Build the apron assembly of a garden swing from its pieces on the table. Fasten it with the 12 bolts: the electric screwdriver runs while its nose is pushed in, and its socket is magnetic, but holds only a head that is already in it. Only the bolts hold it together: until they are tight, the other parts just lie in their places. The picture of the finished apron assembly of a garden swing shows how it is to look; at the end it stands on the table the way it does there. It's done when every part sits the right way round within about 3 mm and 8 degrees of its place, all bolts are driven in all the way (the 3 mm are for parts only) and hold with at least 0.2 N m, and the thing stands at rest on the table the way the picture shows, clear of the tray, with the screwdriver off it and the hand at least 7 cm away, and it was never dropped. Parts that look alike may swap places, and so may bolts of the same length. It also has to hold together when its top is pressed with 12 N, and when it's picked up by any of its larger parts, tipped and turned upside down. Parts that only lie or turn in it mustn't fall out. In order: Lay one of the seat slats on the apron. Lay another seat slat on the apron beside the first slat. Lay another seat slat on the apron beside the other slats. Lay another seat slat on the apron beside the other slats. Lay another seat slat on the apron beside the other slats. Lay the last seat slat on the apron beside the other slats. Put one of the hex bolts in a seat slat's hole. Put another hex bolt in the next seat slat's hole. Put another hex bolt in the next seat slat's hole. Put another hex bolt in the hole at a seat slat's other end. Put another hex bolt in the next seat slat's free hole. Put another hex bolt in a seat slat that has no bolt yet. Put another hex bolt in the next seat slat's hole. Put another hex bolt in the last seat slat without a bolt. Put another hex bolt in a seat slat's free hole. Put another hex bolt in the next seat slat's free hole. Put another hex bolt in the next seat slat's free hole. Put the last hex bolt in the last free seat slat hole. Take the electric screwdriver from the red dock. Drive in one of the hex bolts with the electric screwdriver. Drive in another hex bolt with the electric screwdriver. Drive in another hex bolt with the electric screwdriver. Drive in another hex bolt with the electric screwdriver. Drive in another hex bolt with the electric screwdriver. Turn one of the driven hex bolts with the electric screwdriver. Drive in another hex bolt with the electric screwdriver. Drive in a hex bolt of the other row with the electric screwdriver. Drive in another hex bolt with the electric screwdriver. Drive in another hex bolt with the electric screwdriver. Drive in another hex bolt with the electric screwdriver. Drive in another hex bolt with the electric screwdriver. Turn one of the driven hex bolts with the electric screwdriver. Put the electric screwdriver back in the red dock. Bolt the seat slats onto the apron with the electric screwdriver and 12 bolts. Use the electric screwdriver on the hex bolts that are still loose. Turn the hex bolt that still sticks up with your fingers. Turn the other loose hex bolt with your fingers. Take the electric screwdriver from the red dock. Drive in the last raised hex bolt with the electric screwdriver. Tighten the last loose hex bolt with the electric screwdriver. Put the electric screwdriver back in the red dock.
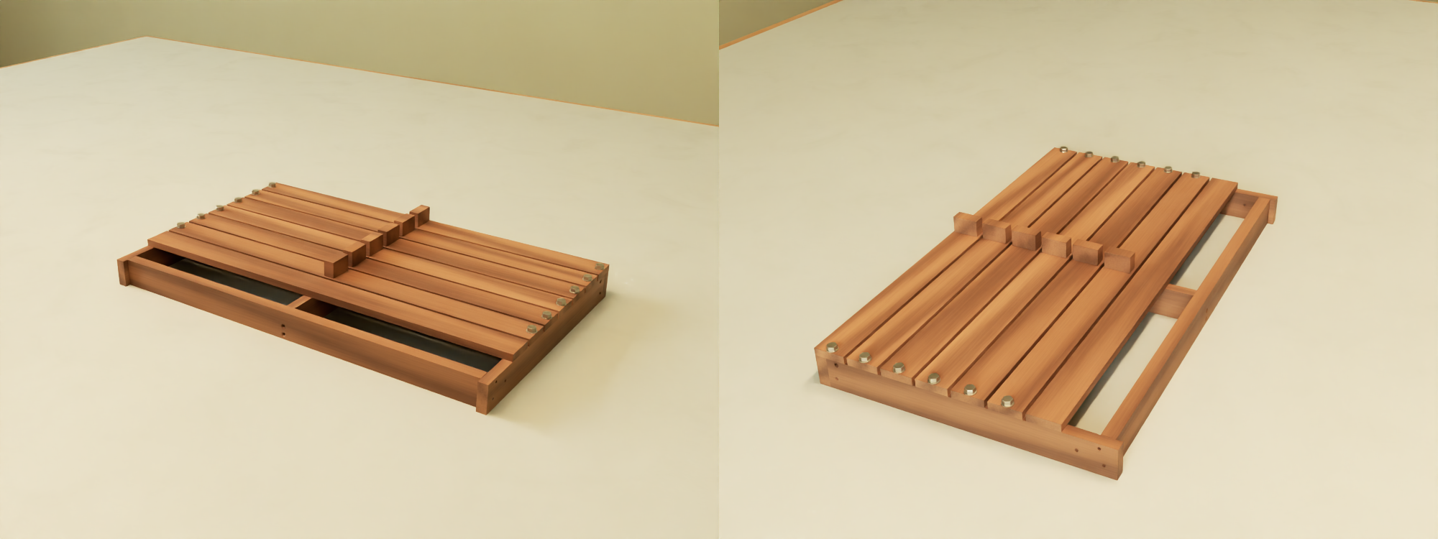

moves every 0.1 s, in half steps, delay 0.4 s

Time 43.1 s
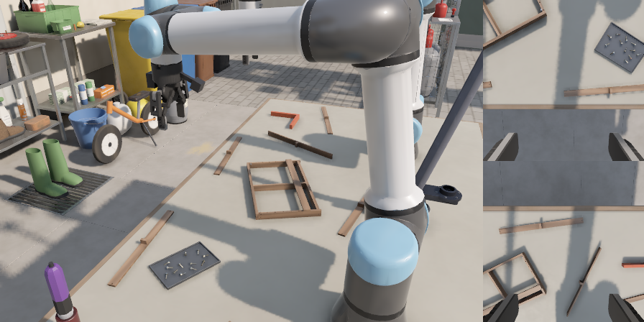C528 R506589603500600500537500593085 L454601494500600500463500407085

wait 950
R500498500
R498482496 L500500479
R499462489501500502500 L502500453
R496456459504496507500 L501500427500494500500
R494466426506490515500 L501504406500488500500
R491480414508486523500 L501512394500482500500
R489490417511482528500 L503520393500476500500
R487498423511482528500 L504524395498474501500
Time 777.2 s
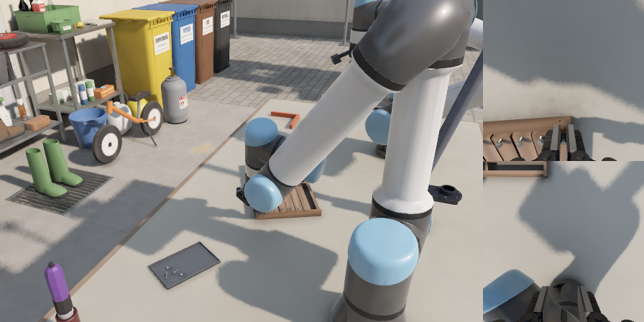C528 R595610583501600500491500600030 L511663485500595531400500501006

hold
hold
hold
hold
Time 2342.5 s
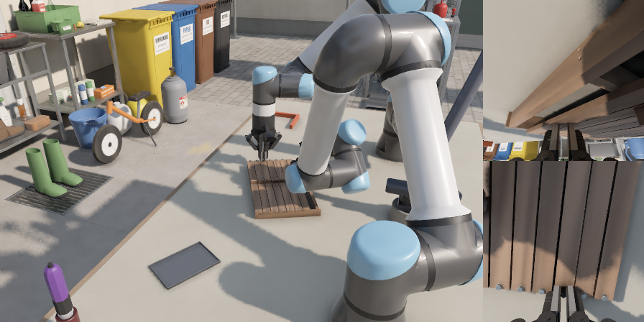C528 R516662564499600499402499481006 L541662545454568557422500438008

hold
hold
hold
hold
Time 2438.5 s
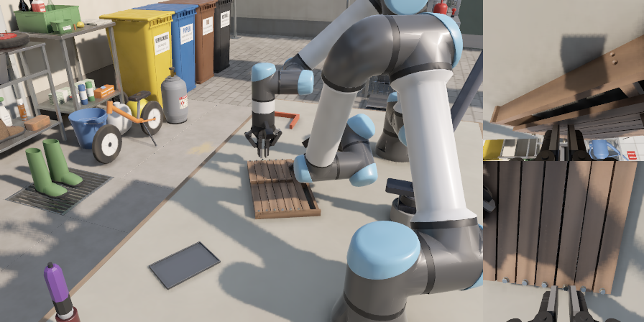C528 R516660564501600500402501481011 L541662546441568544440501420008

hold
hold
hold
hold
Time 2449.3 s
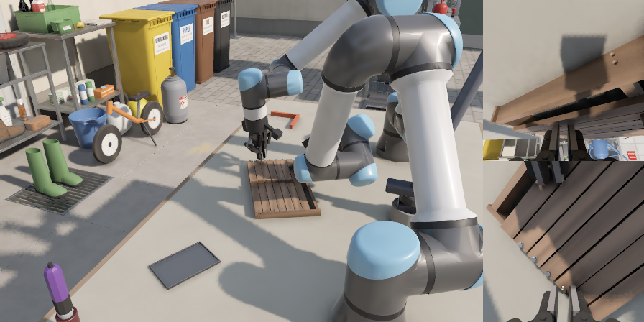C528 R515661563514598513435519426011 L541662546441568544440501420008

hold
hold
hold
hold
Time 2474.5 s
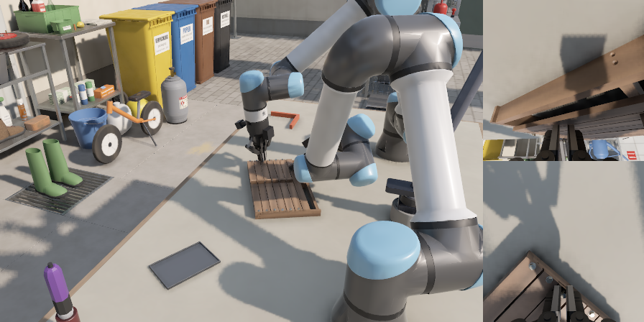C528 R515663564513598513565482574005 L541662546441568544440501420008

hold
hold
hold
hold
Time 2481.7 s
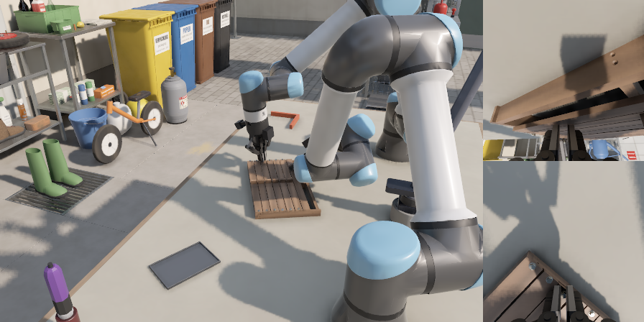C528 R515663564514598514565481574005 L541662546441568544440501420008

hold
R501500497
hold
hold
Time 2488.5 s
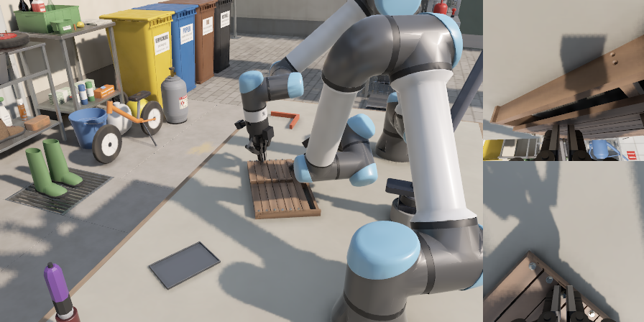C528 R515663563514598514565481574005 L541662546441568544440501420008

hold
hold
hold
hold
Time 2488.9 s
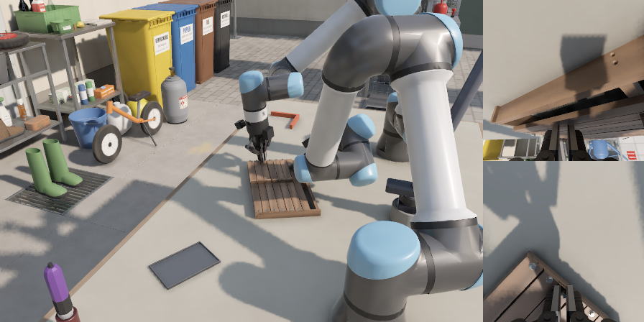C528 R515663563514598514565481574005 L541662546441568544440501420008

R500500500
hold
R500498500
hold
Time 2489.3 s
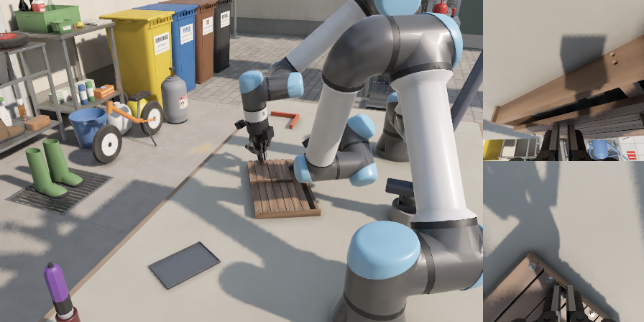C528 R515663563514598514565481574005 L541662546441568544440501420008

hold
hold
hold
hold
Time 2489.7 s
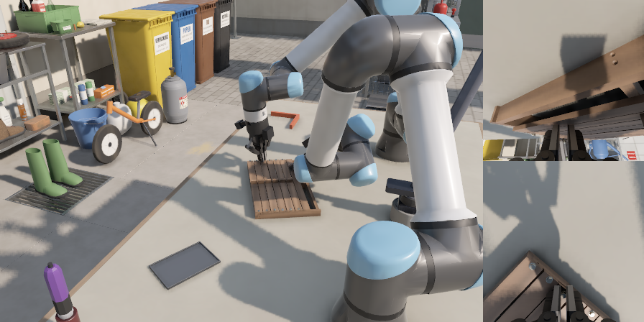C528 R515663564514598513565481574005 L541662546441568544440501420008

hold
hold
hold
hold
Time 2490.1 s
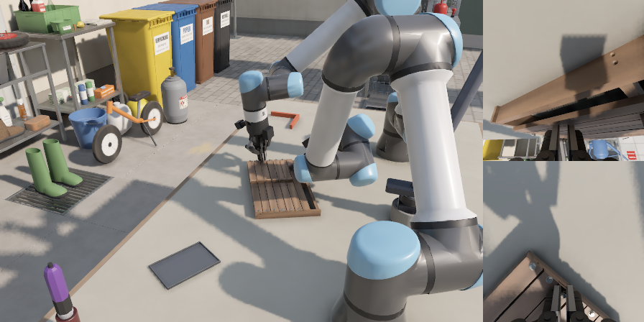C528 R515663564514598513565481574005 L541662546441568544440501420008

hold
hold
hold
hold
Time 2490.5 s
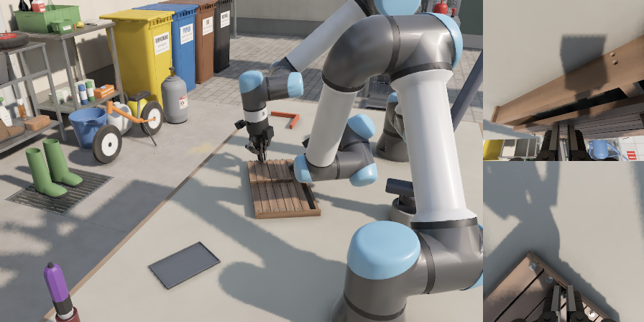C528 R515663564514598513565481574005 L541662546441568544440501420008

hold
hold
hold
hold
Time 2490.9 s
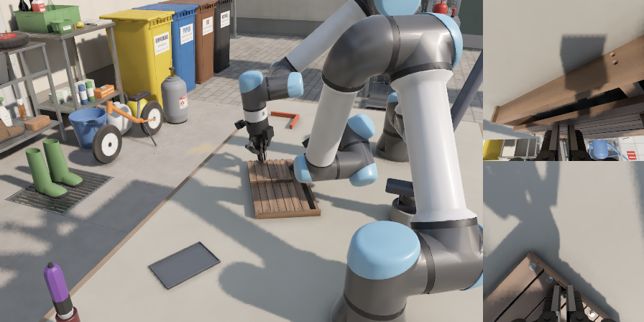C528 R515662564514598513565481574005 L541662546441568544440501420008

hold
hold
hold
hold
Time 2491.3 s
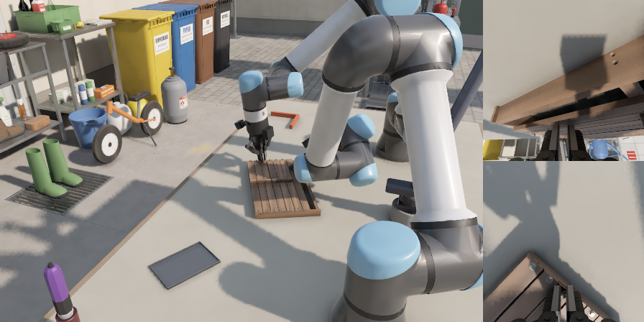C528 R515662564514598513565481574005 L541662546441568544440501420008

hold
hold
hold
hold
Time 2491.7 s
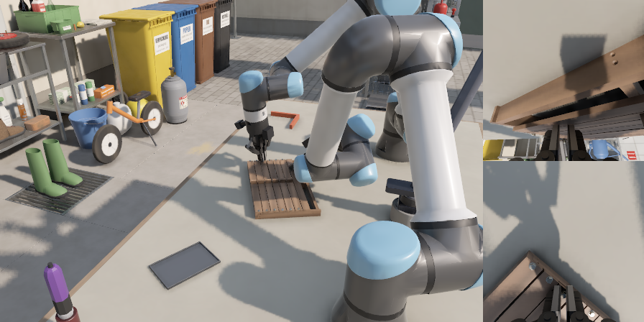C528 R515662564514598513565481574005 L541662546441568544440501420008

hold
hold
hold
hold
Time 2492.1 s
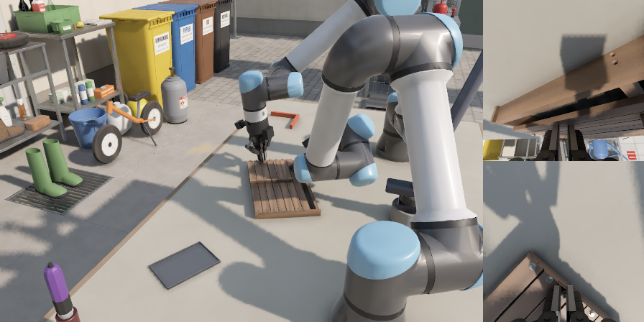C528 R515662564514598513565481574005 L541662546441568544440501420008

hold
hold
hold
hold
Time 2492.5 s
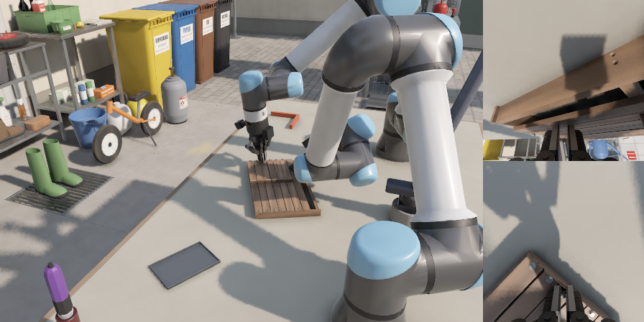C528 R515662563514598513565481574005 L541662546441568544440501420008

hold
hold
hold
hold
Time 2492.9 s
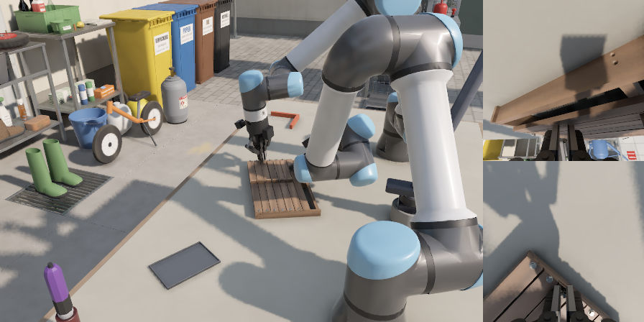C528 R515662563514598513565481574005 L541662546441568544440501420008

hold
hold
hold
hold
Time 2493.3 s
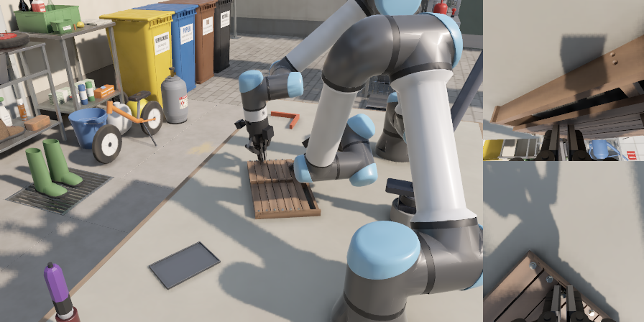C528 R515662563514598513565481574005 L541662546441568544440501420008

hold
hold
hold
hold
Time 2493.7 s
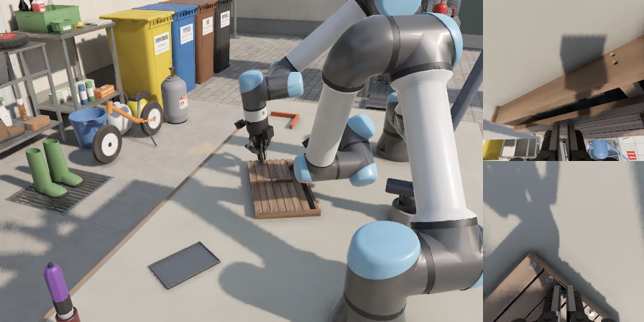C528 R515662563514598513565481574005 L541662546441568544440501420008

hold
hold
hold
hold
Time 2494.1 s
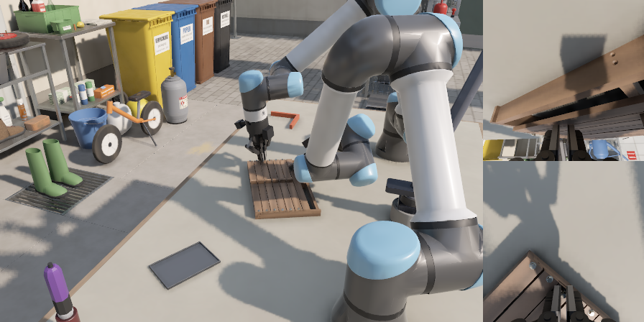C528 R515662563514598513565481574005 L541662546441568544440501420008

hold
hold
hold
hold
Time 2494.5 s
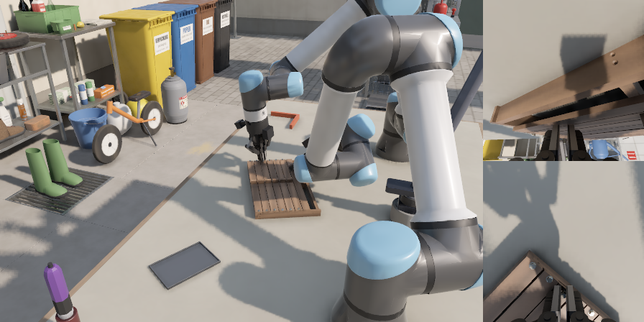C528 R515662563514598513565481574005 L541662546441568544440501420008

hold
hold
hold
hold
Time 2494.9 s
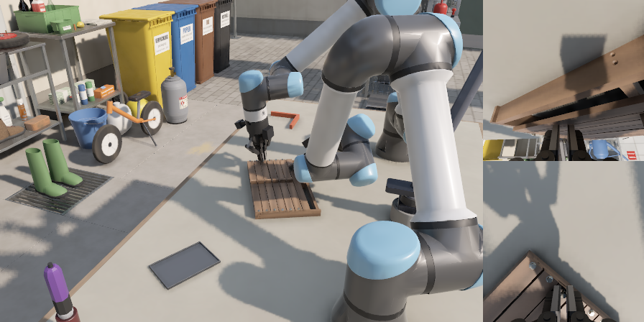C528 R515662563514598513565481574006 L541662546441568544440501420008

hold
hold
hold
hold
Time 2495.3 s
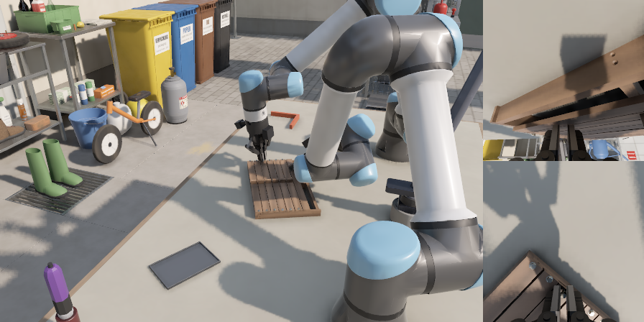C528 R515662563514598513565481574006 L541662546441568544440501420008

hold
hold
hold
hold
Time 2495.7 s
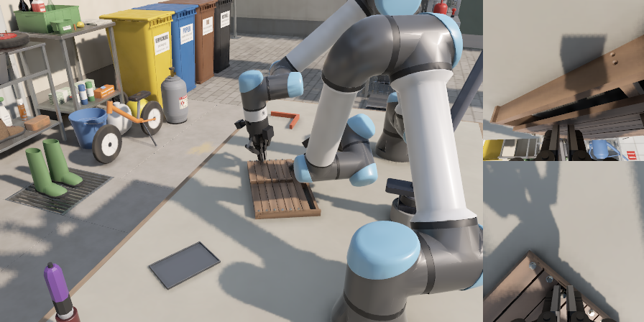C528 R515662563514598513565481574006 L541662546441568544440501420008

hold
hold
hold
hold
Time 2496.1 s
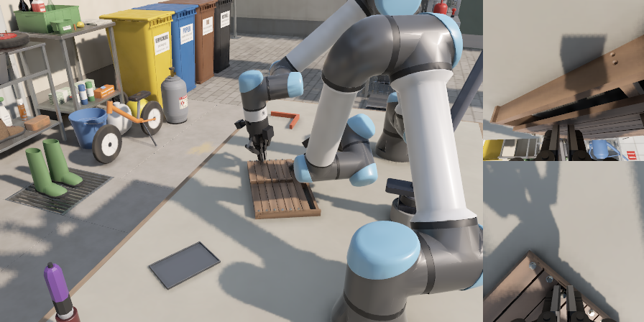C528 R515662563514598513565481574006 L541662546441568544440501420008

hold
hold
hold
R500498500
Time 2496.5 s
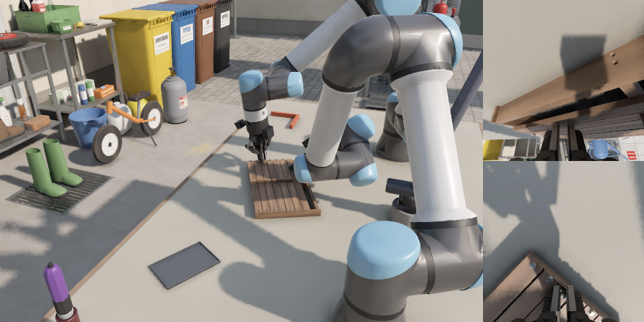C528 R515662563514598513565481574006 L541662546441568544440501420008

hold
hold
hold
hold
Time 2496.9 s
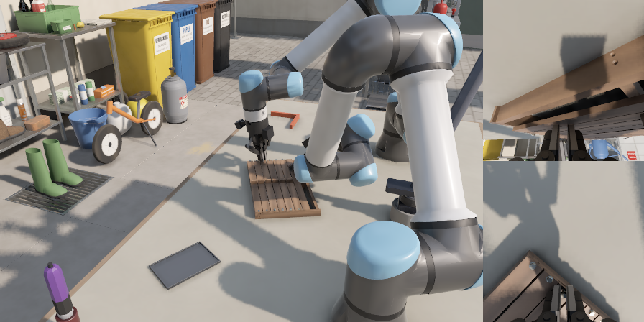C528 R515662563514598513565481574006 L541662546441568544440501420008

hold
hold
hold
hold
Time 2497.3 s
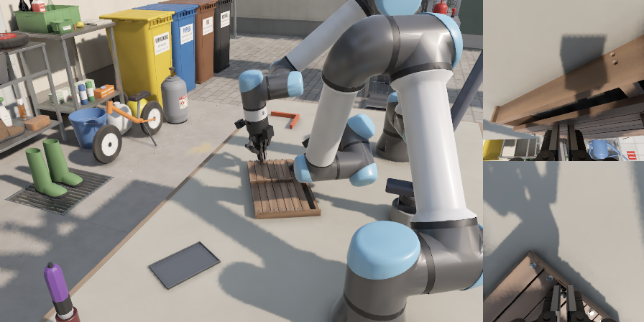C528 R515662563514598513565481574006 L541662546441568544440501420008

hold
hold
hold
hold
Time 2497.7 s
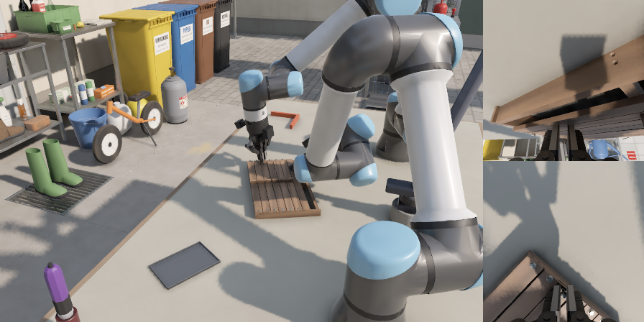C528 R515662563514598513565481574006 L541662546441568544440501420008

hold
hold
hold
hold
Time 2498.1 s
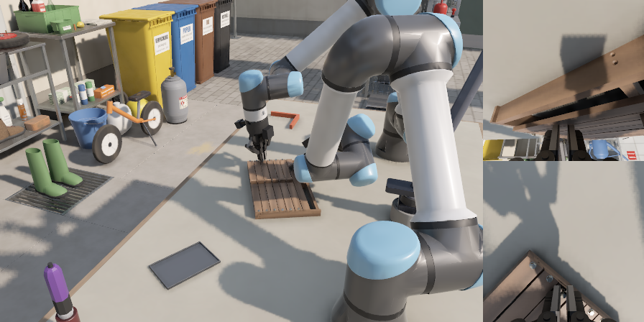C528 R515662563514598513565481574006 L541662546441568544440501420008

hold
hold
hold
hold
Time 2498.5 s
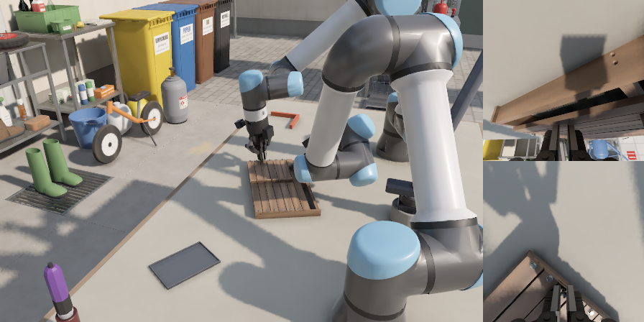C528 R515662563514598513565481574006 L541662546441568544440501420008

hold
hold
hold
hold
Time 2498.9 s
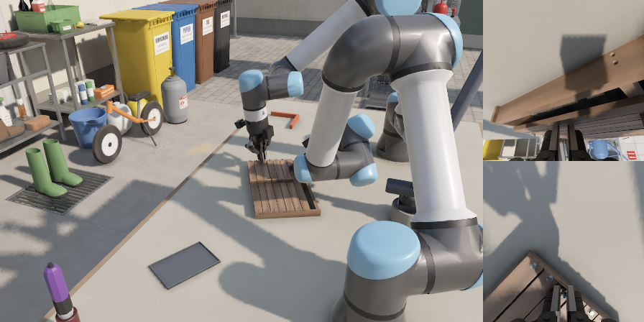C528 R515662563514598513565481574006 L541662546441568544440501420008

hold
hold
hold
hold
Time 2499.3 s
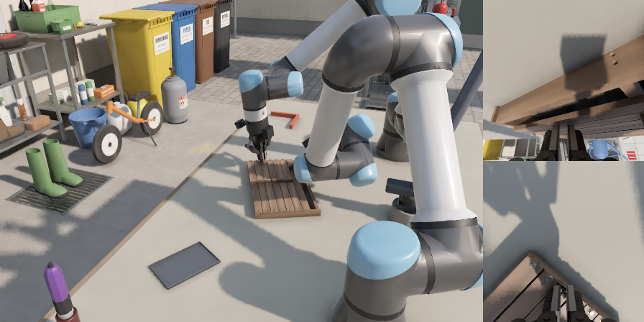C528 R515662563514598513565481574006 L541662546441568544440501420008

hold
hold
hold
hold
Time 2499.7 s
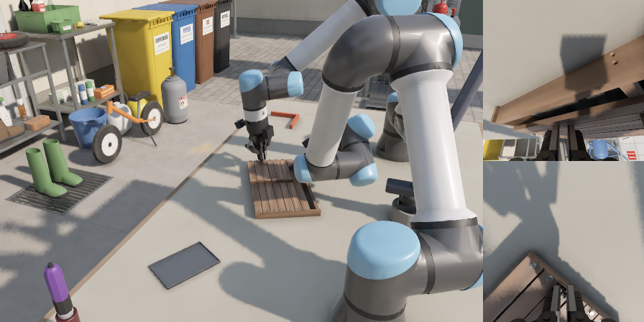C528 R515662563514598513565481574006 L541662546441568544440501420008

hold
hold
hold
hold
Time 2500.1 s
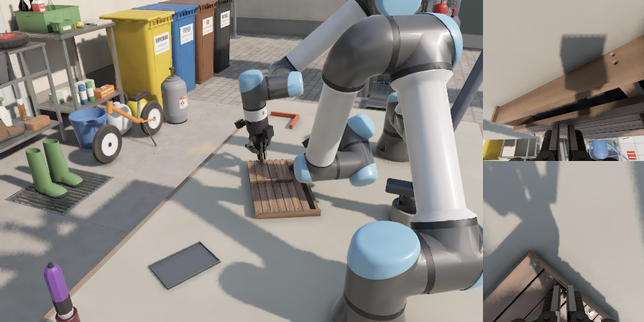C528 R515662563514598513565481574006 L541662546441568544440501420008

hold
hold
hold
hold
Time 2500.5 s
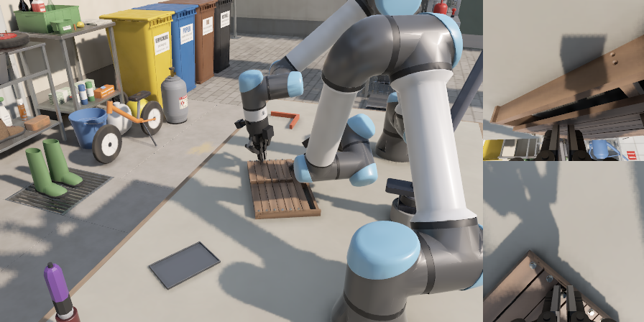C528 R515662563514598513565481574006 L541662546441568544440501420008

hold
hold
hold
hold
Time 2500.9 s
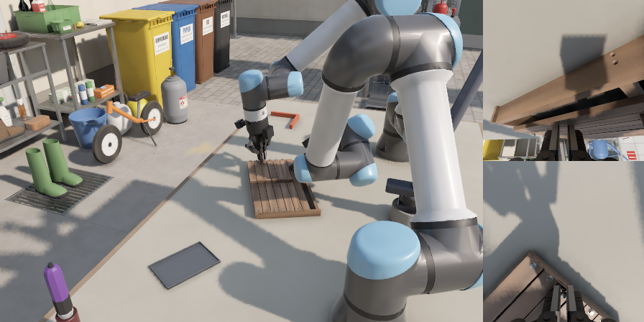C528 R515662563514598513565481574006 L541662546441568544440501420008

hold
hold
hold
hold
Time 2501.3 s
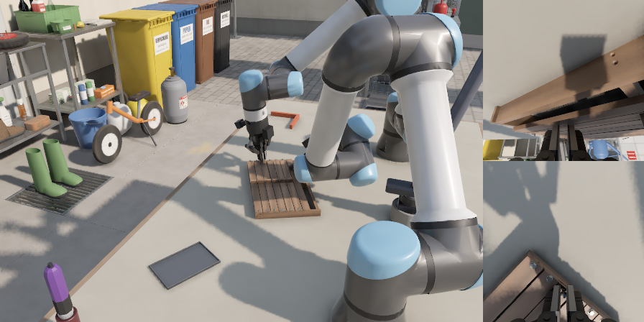C528 R515662563514598513565481574006 L541662546441568544440501420008

hold
hold
hold
hold
